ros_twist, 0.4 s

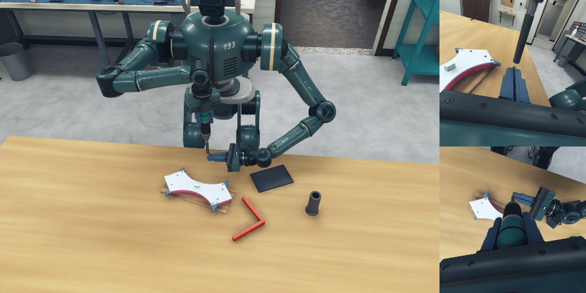R 332 -9 262, -1 0 -100, -48 88 0, 36. L 332 1 72, -3 -99 -10, -100 2 1, 2. Base. Camera 1281 192 1123, -69 -11 -72, -12 99 -4

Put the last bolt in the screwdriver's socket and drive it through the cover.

right_twist: {linear: {x: 0.000, y: -0.003, z: -0.010}, angular: {x: 0.00, y: 0.00, z: 0.00}}
right_gripper: {position: 0.026}
left_twist: {linear: {x: 0.000, y: 0.000, z: 0.000}, angular: {x: 0.00, y: 0.00, z: 0.00}}
left_gripper: {position: 0.000}
cmd_vel: {linear: {x: 0.000, y: 0.000}, angular: {z: 0.000}}
